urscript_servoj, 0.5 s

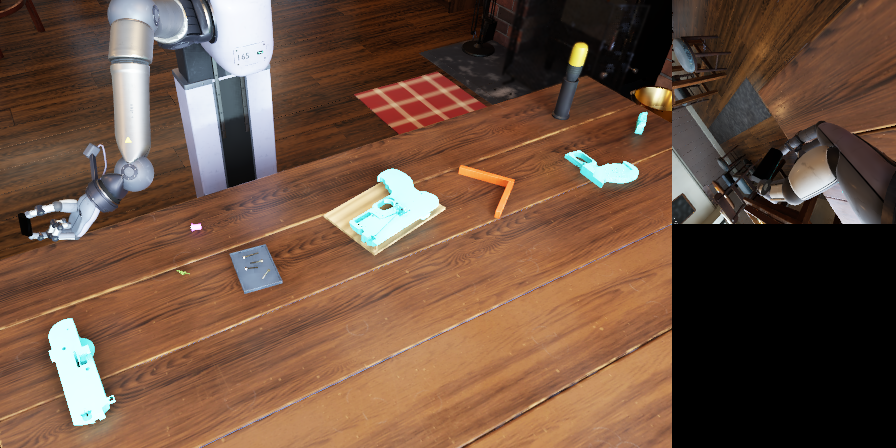R joints 126 26 -16 83 -94 -55 -52, 450 -578 152, 3 -98 18, -12 -18 -98, 27, tips 13 11 105, 12 64 105, 5 38 52, -9 36 47. Torso joints 686. Base. Camera 1420 -515 884, -64 38 -67, 50 87 1
servoj([2.2071, 0.4550, -0.2740, 1.4543, -1.6404, -0.9532, -0.9150])
rq_move(170)
set_thumb([0.013, 0.011, 0.105])
set_index([0.012, 0.064, 0.105])
set_middle([0.005, 0.038, 0.052])
set_ring([-0.009, 0.036, 0.047])
set_torso([0.686])
set_base([0.000, 0.000, 0.0000])

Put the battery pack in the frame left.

servoj([2.1950, 0.4371, -0.2406, 1.4289, -1.5732, -1.0037, -0.6510])
rq_move(218)
set_thumb([0.013, 0.022, 0.104])
set_index([0.014, 0.054, 0.104])
